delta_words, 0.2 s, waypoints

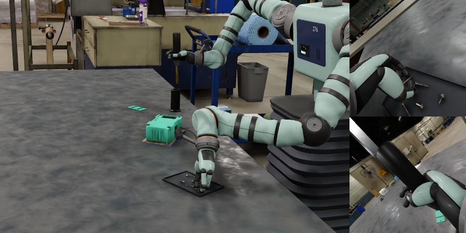R -18 328 2052, -77 0 -64, -64 0 77, 0, tips 13 48 97, 19 40 103, 3 27 99. L 79 565 1260, -20 98 -8, -22 3 97, 3, tips 15 -28 90, 15 -51 91, 5 -36 62. Base. Camera 566, 1 27 96, 100 -3 0

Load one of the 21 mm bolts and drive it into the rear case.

R up 1 near 1 tipaway 0t506518488i495482489m499497497 L down 1 tipaway 0 close 3t500492497i501507497m500500496 B500501500
